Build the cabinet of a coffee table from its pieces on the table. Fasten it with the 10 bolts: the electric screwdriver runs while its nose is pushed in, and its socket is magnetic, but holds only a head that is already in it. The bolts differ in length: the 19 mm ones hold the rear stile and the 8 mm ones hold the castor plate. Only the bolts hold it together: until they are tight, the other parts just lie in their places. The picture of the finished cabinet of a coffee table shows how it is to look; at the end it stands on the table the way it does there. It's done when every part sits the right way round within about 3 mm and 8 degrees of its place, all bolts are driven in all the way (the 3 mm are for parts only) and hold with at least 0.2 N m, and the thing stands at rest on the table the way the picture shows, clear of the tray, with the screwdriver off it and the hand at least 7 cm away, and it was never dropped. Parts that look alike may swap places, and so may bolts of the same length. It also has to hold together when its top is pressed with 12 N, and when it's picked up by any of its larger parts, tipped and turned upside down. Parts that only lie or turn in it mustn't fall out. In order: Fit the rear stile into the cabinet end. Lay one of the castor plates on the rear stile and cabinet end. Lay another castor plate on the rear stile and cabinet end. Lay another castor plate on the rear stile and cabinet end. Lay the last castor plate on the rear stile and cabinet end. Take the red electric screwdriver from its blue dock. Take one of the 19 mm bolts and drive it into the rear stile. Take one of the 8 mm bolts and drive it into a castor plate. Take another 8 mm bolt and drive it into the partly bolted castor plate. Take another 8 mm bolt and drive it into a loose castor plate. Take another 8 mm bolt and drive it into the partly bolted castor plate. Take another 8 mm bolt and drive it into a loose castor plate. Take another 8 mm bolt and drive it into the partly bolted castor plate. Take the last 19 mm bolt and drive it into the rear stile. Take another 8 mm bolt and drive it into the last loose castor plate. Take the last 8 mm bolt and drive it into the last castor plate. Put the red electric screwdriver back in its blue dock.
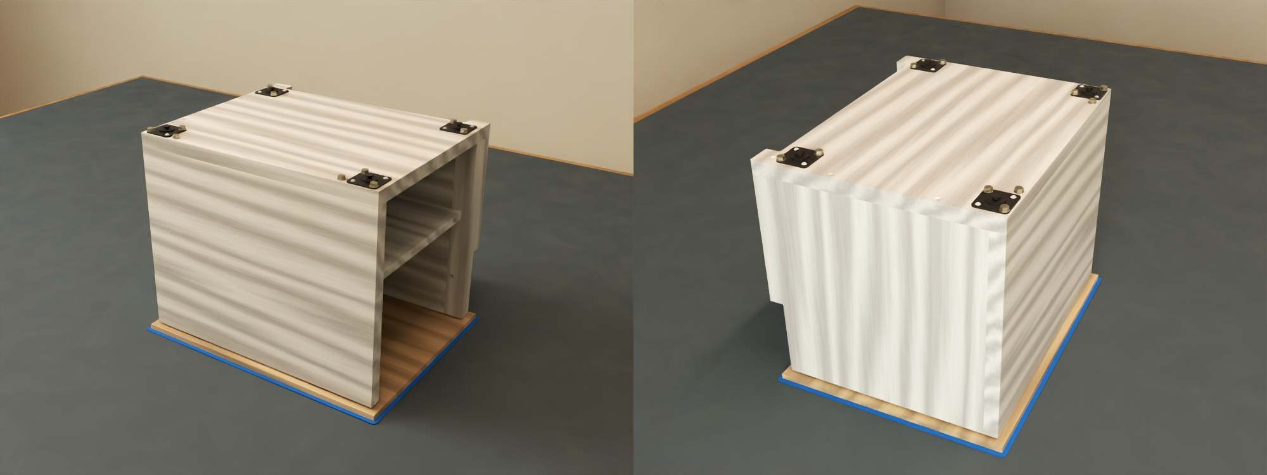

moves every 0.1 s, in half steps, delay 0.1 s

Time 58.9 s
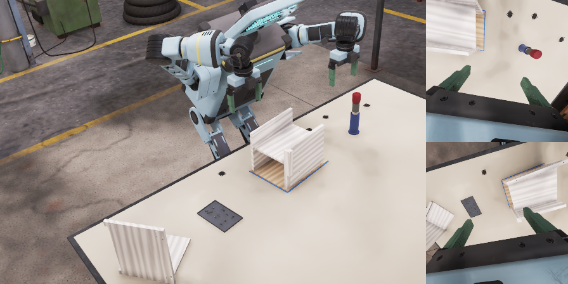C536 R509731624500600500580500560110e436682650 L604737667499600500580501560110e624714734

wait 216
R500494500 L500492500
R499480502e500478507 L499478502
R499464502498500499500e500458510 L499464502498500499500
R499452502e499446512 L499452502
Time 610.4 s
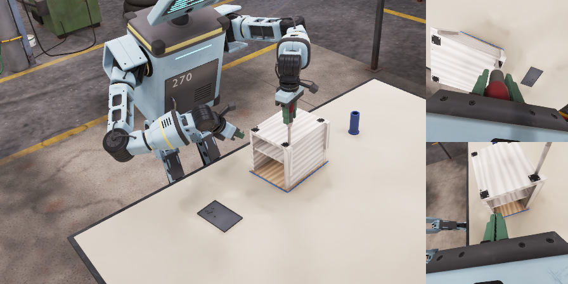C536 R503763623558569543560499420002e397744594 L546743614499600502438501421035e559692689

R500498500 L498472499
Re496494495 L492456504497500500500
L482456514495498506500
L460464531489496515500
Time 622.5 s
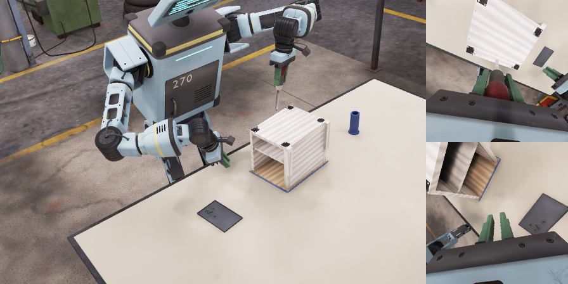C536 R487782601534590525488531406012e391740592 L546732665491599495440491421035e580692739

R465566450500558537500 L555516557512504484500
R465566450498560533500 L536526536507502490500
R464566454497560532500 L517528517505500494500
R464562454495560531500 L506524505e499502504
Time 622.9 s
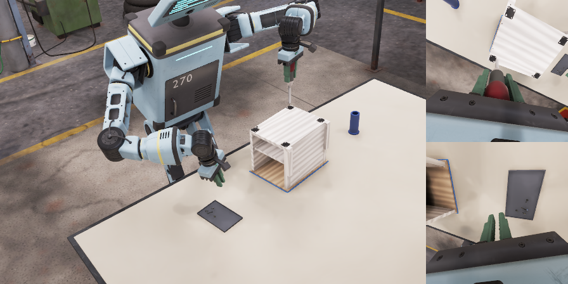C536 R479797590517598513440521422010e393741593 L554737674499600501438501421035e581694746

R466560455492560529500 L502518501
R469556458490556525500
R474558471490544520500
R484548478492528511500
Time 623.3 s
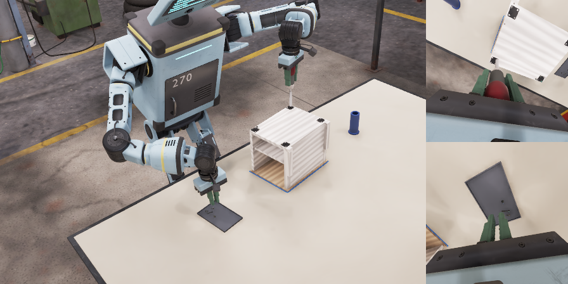C536 R473808582503600503414504450010e395743594 L555740675500600502438501421035e581694746

R491542489495514504500
R495532496
R499520502
hold
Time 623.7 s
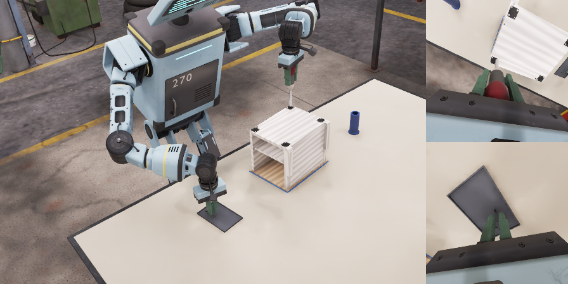C536 R471817580500600500409500458010e397747596 L555739675500600502438501421035e581694746

hold
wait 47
L498500499
L498504499
L498508499
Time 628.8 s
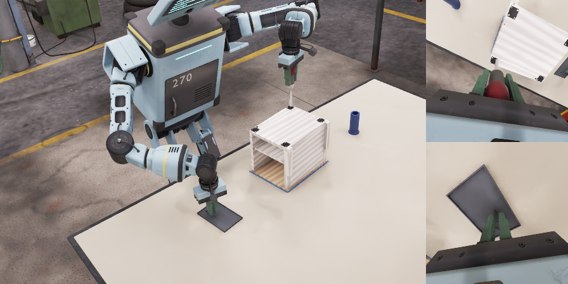C536 R471817580500600500409500458010e397747596 L555739674500600502438501421035e581694746

L500506500
L500504500
L500504500
L500506500
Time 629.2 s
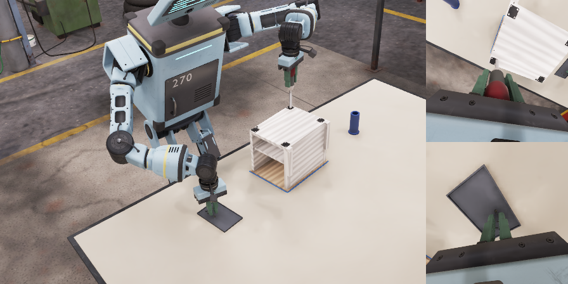C536 R471817580500600500409500458010e397747596 L554741674500600502438501421035e581695746

L500504500
L500502500
hold
hold
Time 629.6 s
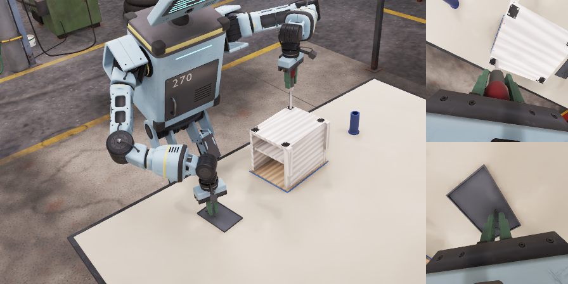C536 R471817580500600500409500458010e397747596 L554742674500600502438501421035e581695746

hold
hold
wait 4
L500500500
L500502500
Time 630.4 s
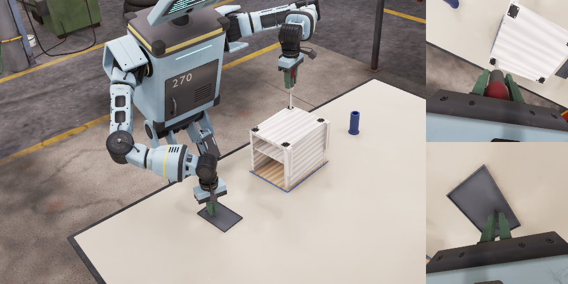C536 R471817580500600500409500458010e397747596 L554742674500600502438501421035e581695746

L500504500
L500506500
L500508500
R501500498 L500510500
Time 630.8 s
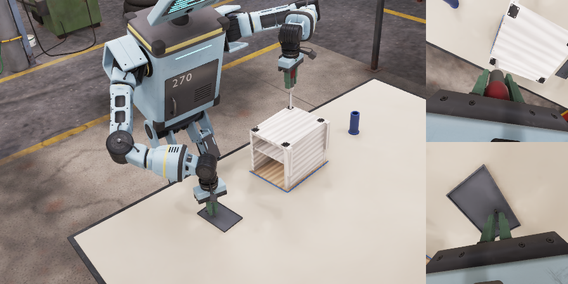C536 R471817580500600500409500458010e397747596 L554743674500600502438501421035e581696746

L500510500
L501510498
L501510498
L500510500
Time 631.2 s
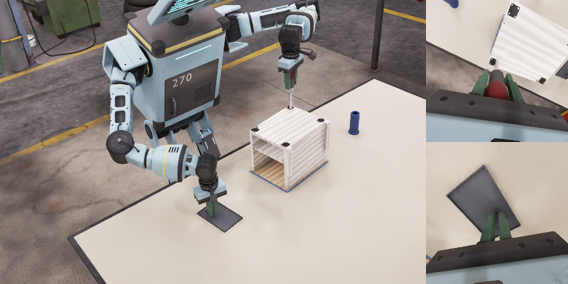C536 R471817580500600500409500458010e397747596 L554743674499600502438501421035e581696746

hold
L500510497
R500500500
L501510498
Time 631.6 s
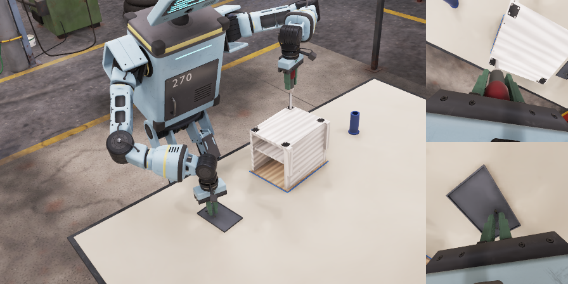C536 R471817580500600500409500458010e397747596 L554743674500600502438502421035e581696745

hold
L503510500
hold
L502510501
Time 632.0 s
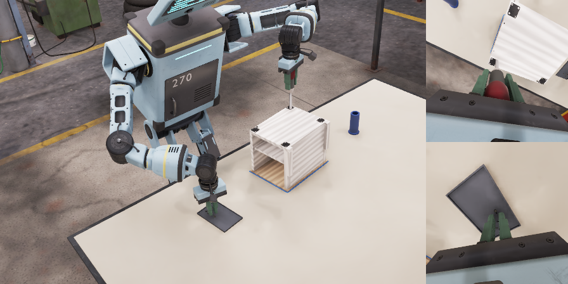C536 R471817580500600500409500458010e397747596 L555743674499600502438501421035e581696745

hold
hold
L502510501
L499510502
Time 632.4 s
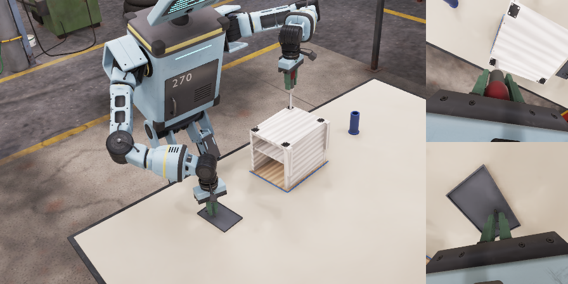C536 R471817580500600500409500458010e397747596 L554744674499600502438501421035e581696746

hold
hold
hold
L500510500
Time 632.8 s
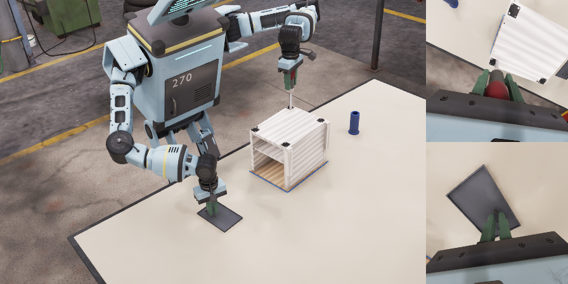C536 R471817580500600500409500458010e397747596 L554744674500600502438501421035e581696746

hold
hold
L498508499
L498510499
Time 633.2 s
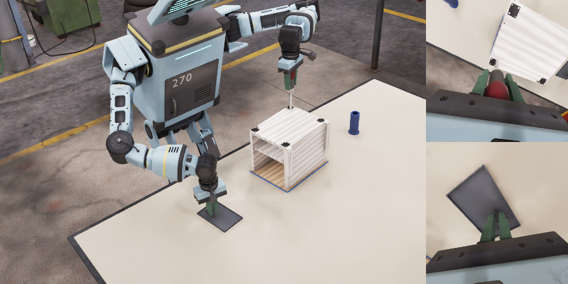C536 R471817580500600500409500458010e397747596 L554744674500600502438501421035e581696746

hold
L501510498
hold
hold
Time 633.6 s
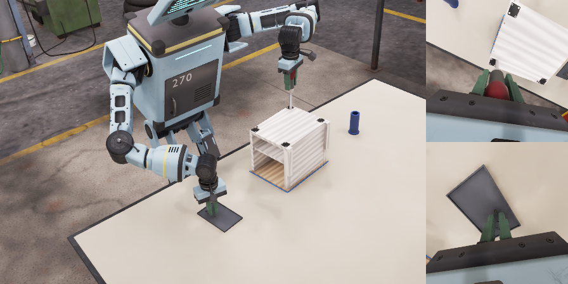C536 R471817580500600500409500458010e397747596 L554744674500600502438502421035e581696745

hold
L500510500
hold
hold
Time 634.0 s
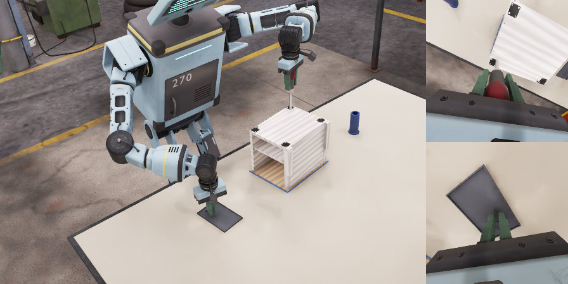C536 R471817580500600500409500458010e397747596 L554744674500600502439501421035e581696746

hold
hold
hold
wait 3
L500512500
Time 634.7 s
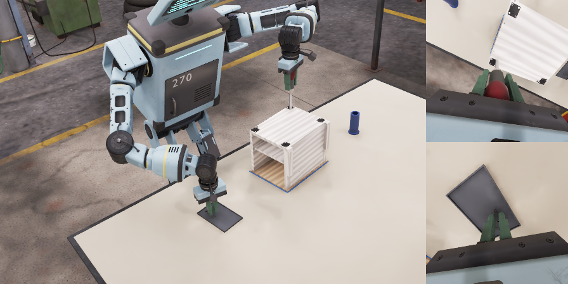C536 R471817580500600500409500458010e397747596 L554744674500600502438501421035e581696746

hold
hold
hold
hold
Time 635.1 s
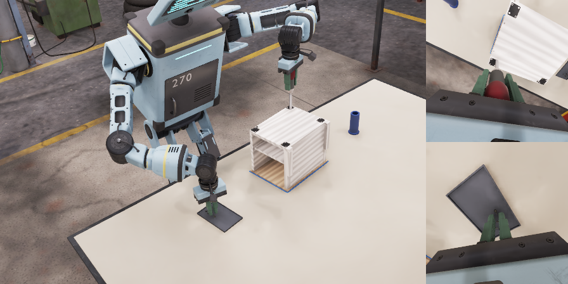C536 R471817580500600500409500458010e397747596 L554744674500600502438501421035e581696746

hold
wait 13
L500506500
L499498502
L499488502
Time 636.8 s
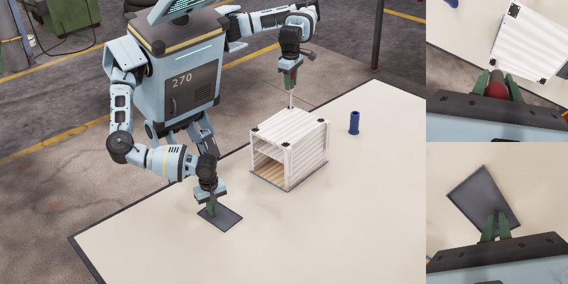C536 R471817580500600500409500458010e397747596 L554744674500600502438501421035e581696746

L497480500
L495466496499500504500
L489456487497500508500
R500494500 L475454467488498516500
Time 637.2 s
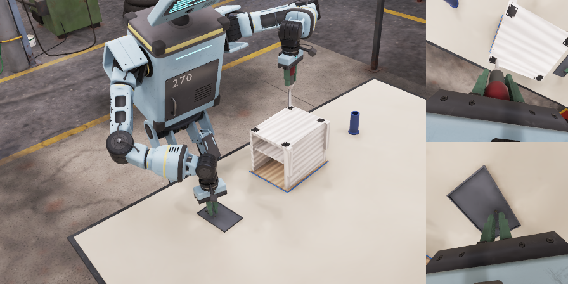C536 R471817580500600500409500458010e397747596 L553737673497600501438498421035e581694745

R500482500 L460454446481494526500e497488483
R500472497500484500500 L451452435479492532500
R497470493500466500500 L448448432478494534500
R493478493500448503500 L453454439479494532500
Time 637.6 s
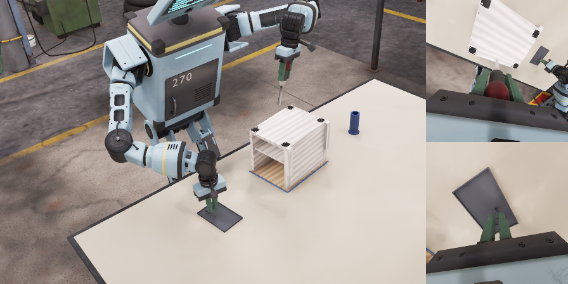C536 R471811579500600500415500447010e396744595 L543726660475596485445473421035e580692740

R493480490500436500500 L463460449483494527500
R494482488500432500500 L474472464489496519500
R492484487500430500500 L482484477492498511500
R491484489500430500500 L491492489495498506500
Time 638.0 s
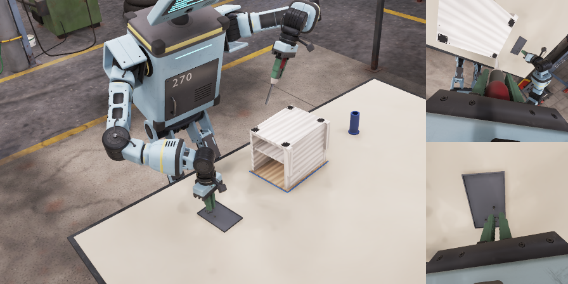C536 R470807577500600499452499412010e395740593 L537720651462589475453458423035e580693736

R491484491500430500500
R494482491500430500500
R493484490502430501500
R492482487500430500500
